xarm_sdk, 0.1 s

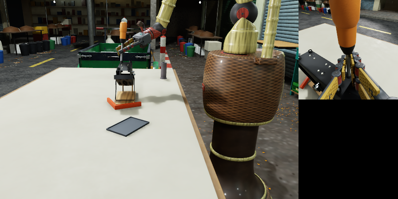R 648 -17 236, 73 57 -38, 63 -78 4, 8. Base. Camera 454 1289 400, 3 -95 -31, -100 -3 1
arm.set_servo_cartesian([648.4, -16.5, 235.8, 173.6, -67.6, 44.9])
arm.set_gripper_position(54)
base.move(0.0, 0.0, 0.0)

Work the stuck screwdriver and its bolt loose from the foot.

arm.set_servo_cartesian([648.6, -16.3, 236.1, 174.7, -67.2, 44.0])
arm.set_gripper_position(26)
base.move(-0.1, 0.0, 0.0)
